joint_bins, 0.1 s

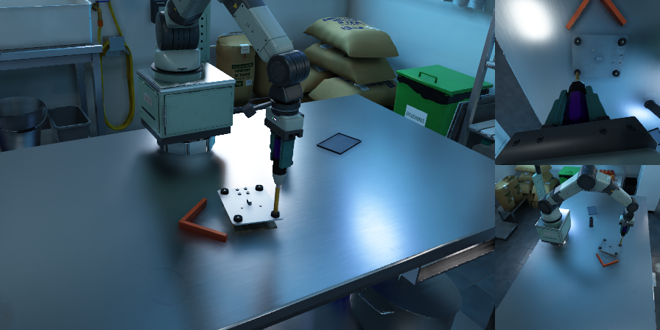R joints 11 48 21 85 -20 51 -71, 556 -1 199, 0 1 -100, -100 4 0, 32. Camera 1450 -645 749, -75 47 -46, 50 86 6

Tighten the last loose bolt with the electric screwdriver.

128 129 128 128 128 127 128 0
